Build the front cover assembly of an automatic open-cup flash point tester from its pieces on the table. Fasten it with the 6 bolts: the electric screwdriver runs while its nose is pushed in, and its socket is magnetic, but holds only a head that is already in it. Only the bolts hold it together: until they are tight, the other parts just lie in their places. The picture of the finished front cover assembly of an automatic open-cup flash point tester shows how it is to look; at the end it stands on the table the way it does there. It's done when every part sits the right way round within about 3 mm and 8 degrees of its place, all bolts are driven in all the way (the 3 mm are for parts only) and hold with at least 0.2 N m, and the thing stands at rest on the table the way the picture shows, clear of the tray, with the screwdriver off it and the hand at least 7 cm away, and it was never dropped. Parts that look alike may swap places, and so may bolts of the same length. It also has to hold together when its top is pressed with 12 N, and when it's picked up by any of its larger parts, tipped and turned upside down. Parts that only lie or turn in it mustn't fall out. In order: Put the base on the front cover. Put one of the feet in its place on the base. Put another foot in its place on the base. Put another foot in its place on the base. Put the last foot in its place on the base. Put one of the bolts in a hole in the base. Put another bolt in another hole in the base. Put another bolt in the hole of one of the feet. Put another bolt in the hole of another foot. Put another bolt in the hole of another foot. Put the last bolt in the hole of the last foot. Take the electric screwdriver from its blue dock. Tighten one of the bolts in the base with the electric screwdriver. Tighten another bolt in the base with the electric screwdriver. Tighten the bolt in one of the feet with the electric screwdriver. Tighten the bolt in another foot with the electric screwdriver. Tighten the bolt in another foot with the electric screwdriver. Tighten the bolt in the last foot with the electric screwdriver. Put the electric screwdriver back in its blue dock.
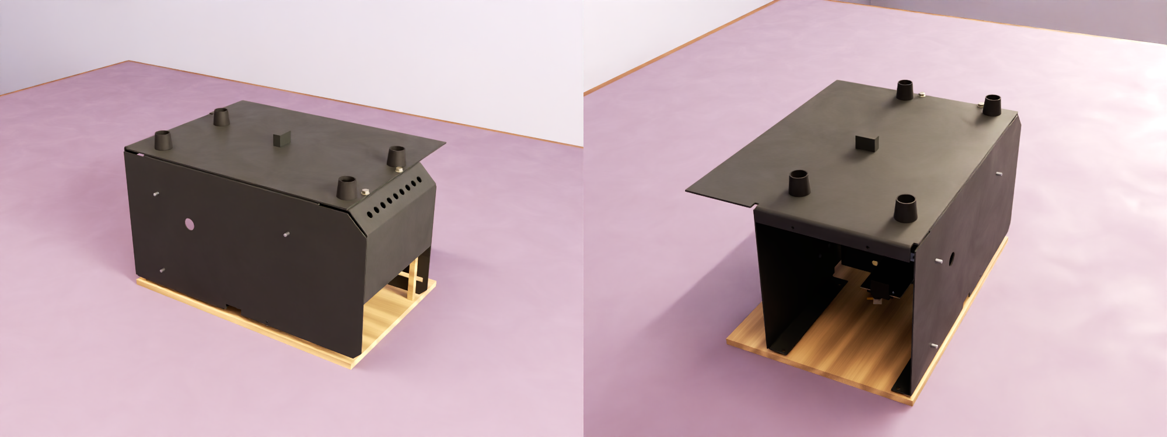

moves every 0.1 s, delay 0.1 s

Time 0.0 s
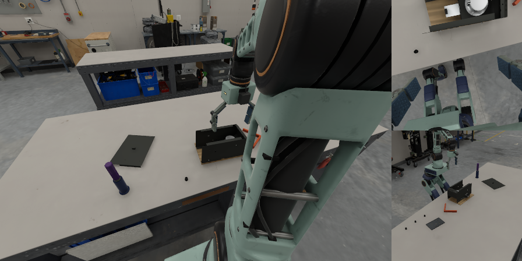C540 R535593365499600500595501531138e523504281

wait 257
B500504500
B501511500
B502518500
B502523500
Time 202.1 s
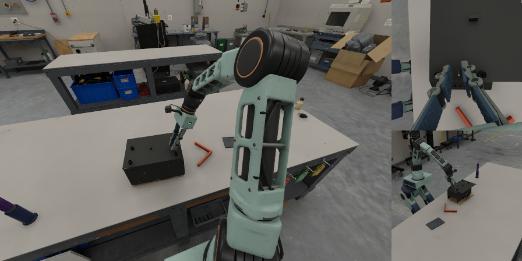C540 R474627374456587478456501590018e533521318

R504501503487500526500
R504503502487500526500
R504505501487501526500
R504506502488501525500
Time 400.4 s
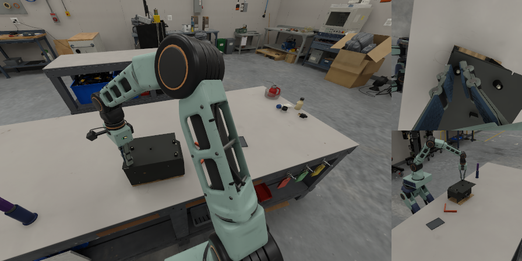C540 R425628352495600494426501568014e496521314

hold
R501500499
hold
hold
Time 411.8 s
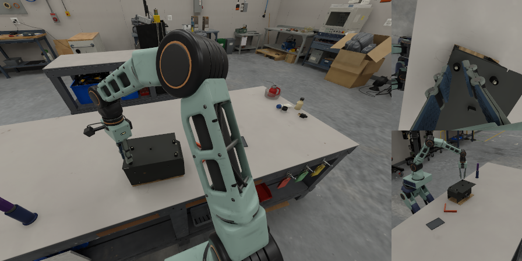C540 R426622353495600495424500565024e498519312

R518500523502475499503
R518500524502473499503
R519500524502472499496
R520501525502472499494
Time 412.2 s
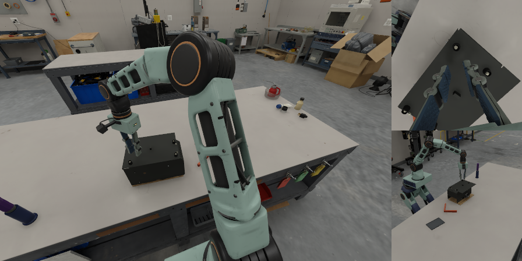C540 R433621362498600496406500535028e502521316

R518501524503473500500
R515502521502475500500
R512503518502479499500
R509505515502484499500
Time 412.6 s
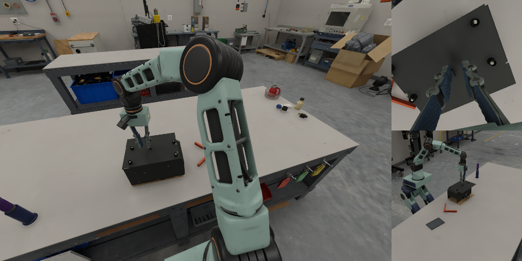C540 R441621371500600498400499495022e507523320

R505507507501491500500
R503508502
R501506500
hold
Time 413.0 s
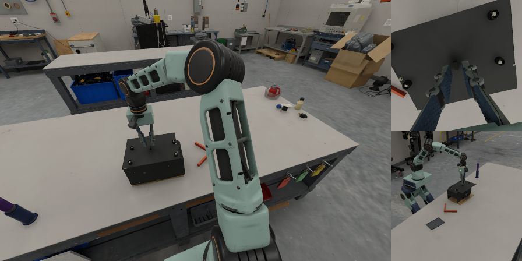C540 R443624375500600500402500480022e508525323

hold
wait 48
R500501500
R500504500
R501508500500499500503
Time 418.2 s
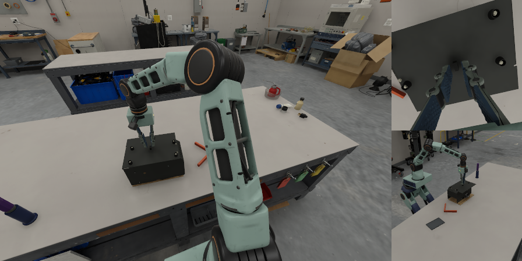C540 R443625375500600500402500480022e508525323

R501509500
R501508500500500500496
R500507500
R500505500
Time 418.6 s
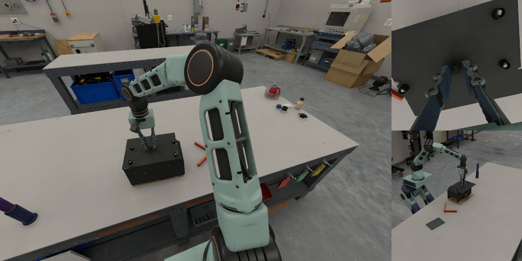C540 R444629375500600500402500479018e508526324

R500503500
hold
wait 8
R500500500500500500482
hold
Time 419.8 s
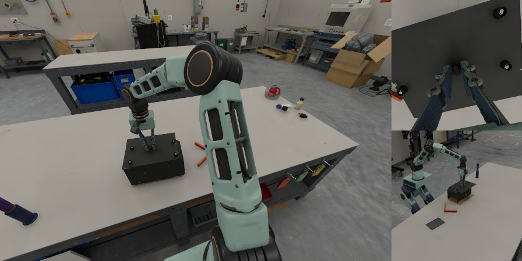C540 R444630375500600500402500479018e508526324

hold
hold
hold
hold
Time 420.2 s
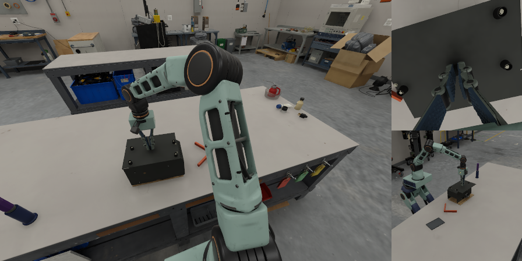C540 R444630375500600500402500479007e508526324

hold
hold
hold
hold
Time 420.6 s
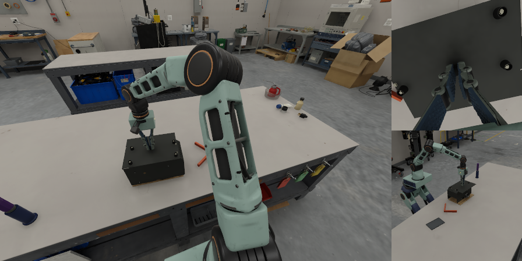C540 R444630375500600500402500479007e508526324

hold
hold
hold
hold
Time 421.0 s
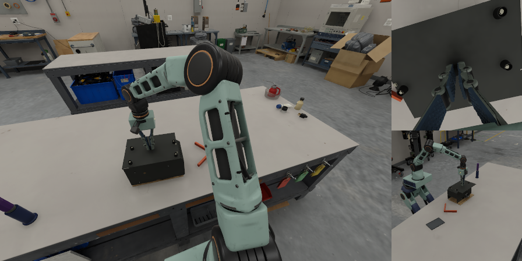C540 R444630375500600500402500479007e508526324

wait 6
R500499500
hold
R500499501
R500499501500499500500
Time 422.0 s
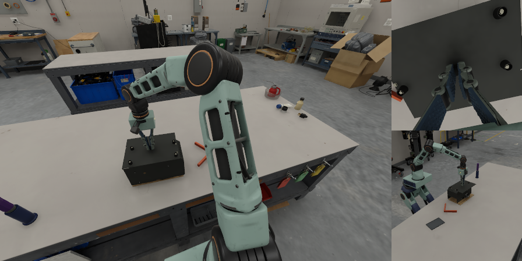C540 R444630375500600500402500479007e508526324

hold
hold
hold
R500500500
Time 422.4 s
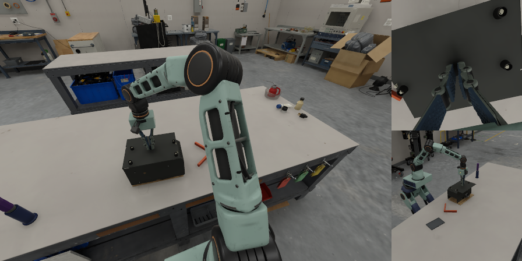C540 R444630375500600500402500478007e508526325

hold
hold
hold
hold
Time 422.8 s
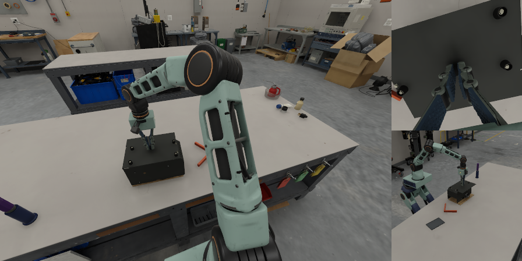C540 R444630375500600500402500478007e508526325

hold
hold
hold
hold
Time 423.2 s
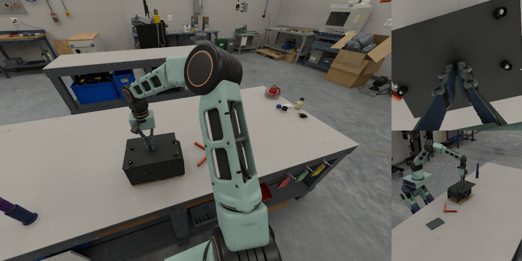C540 R444630375500600500402500478007e508526325

hold
hold
hold
hold
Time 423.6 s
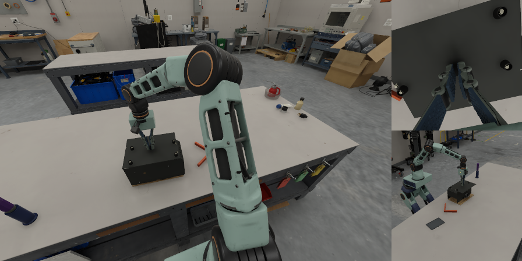C540 R444630375500600500402500478007e508526325

hold
hold
hold
hold
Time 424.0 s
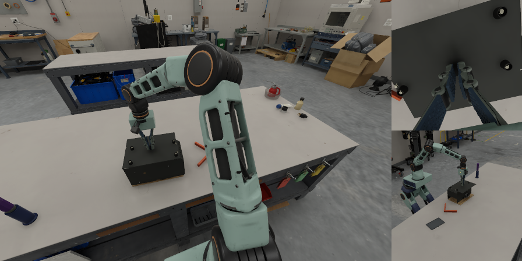C540 R444630375500600500402500478007e508526325

hold
hold
hold
hold
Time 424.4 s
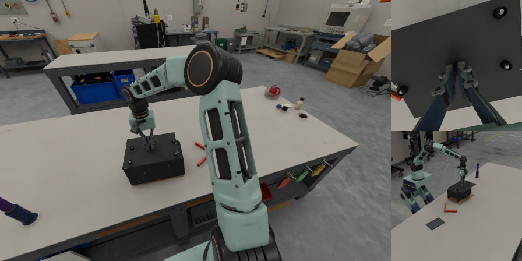C540 R444630375500600500402500478007e508526325

hold
hold
hold
hold
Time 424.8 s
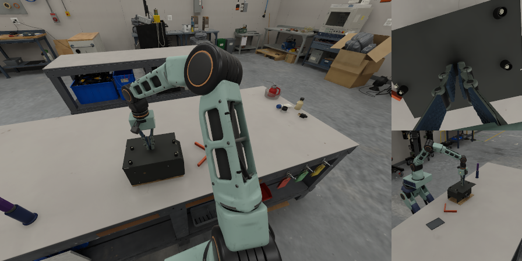C540 R444630375500600500402500478007e508526325

hold
hold
hold
hold
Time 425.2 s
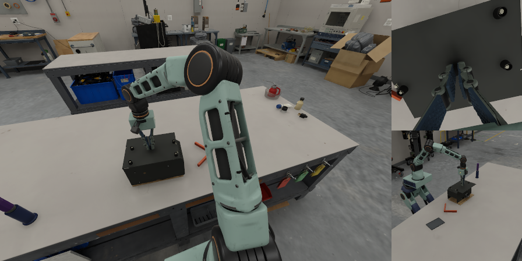C540 R444630375500600500402500478007e508526325

hold
hold
hold
hold
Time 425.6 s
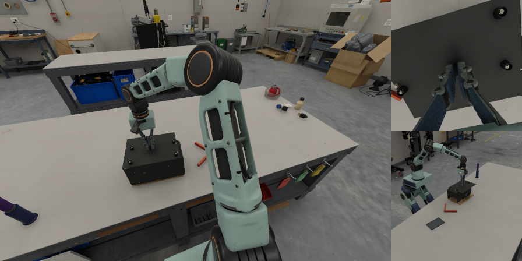C540 R444630375500600500402500478007e508526325

hold
hold
hold
hold
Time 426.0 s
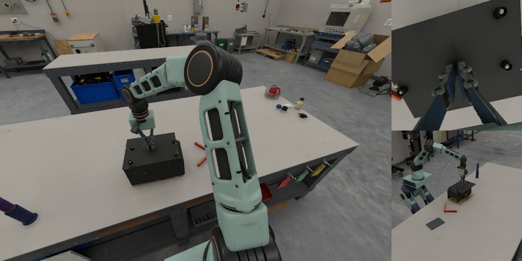C540 R444630375500600500402500478007e508526325

hold
hold
hold
hold
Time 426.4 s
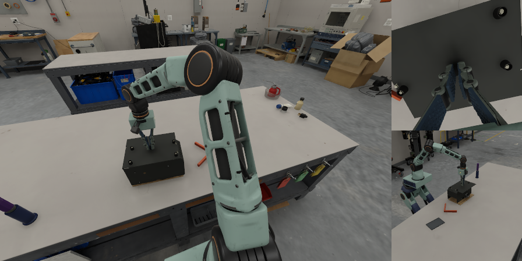C540 R444630375500600500402500478007e508526325

hold
hold
hold
hold
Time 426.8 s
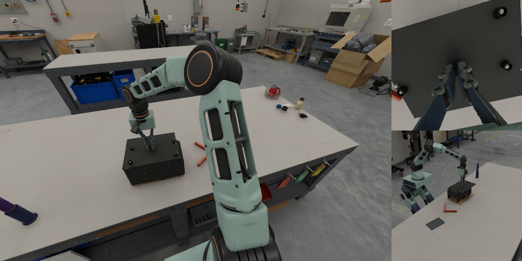C540 R444630375500600500402500478007e508526325

hold
hold
R500500500500500500514
hold
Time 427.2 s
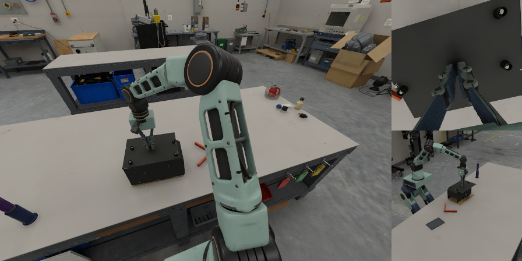C540 R444630375500600500402500478007e508526325

hold
hold
hold
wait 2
R500498500
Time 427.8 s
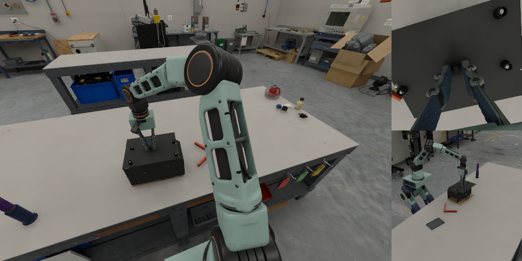C540 R444630375500600500402500478021e508526325

R500496500
R501491499
R501486499
R501488499
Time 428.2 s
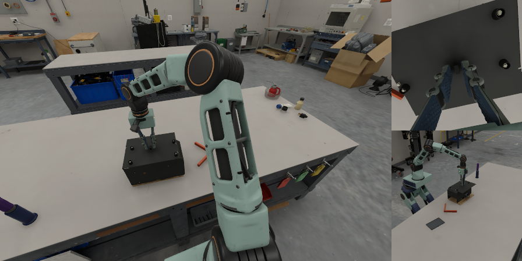C540 R444627375500600500402500478021e508526324

hold
hold
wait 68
R500499500
R499496501
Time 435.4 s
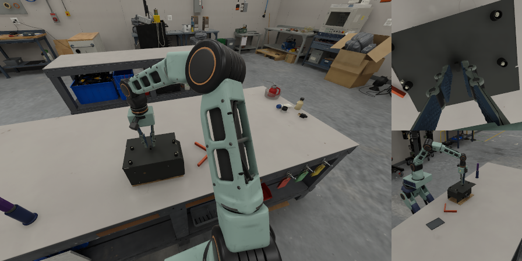C540 R444625375500600500402500478021e509525323

R499493501
R499493500
R500494500
hold
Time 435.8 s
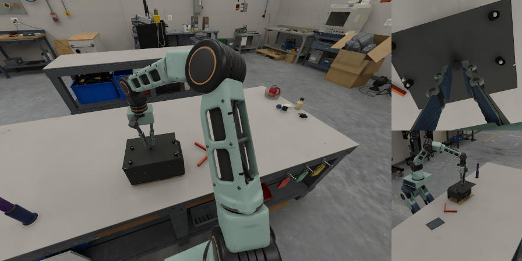C540 R444623375500600500402500478021e509524322

hold
hold
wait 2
B500502500
B500507499
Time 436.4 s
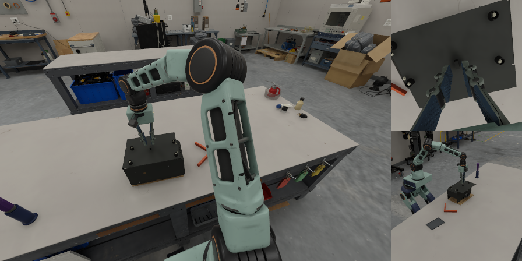C540 R444622375500600500402500478022e509524322

R499500500 B500514498
B499522498
B499528498
B499531497
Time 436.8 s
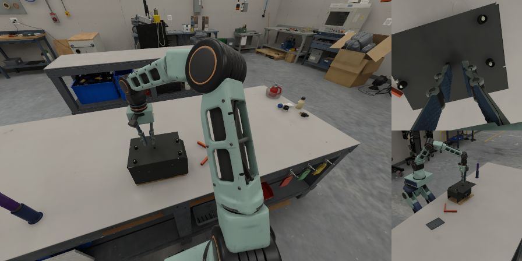C540 R444622375500600500402500478021e510524323

B500531497
B500529497
B500525497
B499519498
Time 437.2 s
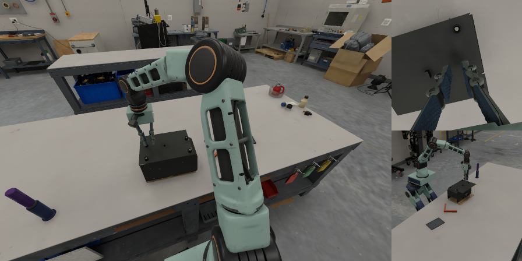C540 R444622375500600500402500478021e510524323

B499511499
hold
hold
hold
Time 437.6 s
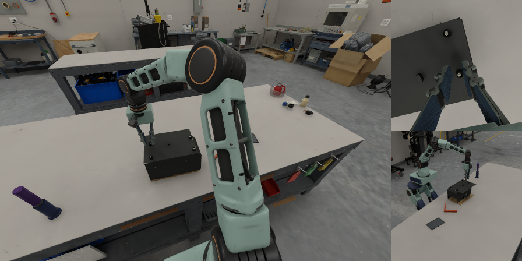C540 R444622375500600500402500478021e508524322

hold
hold
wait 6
R500497500
R499491499
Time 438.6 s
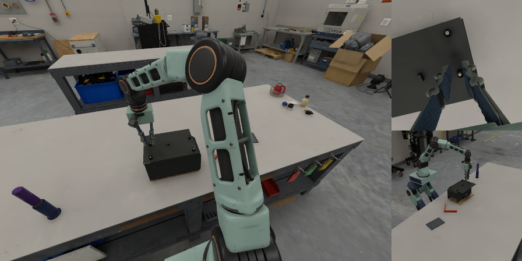C540 R444622375500600500402500478021e509524322

R493486495500503500508
R482486488500509501500
R471489482499515502519
R463492478499520503500
